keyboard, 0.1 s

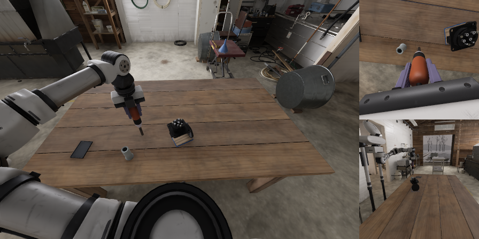R -196 405 394, 0 100 0, 92 0 39, 34. Base. Camera 1474, 0 75 67, 100 0 0

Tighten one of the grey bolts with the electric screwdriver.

> d19 r7 w9 x34
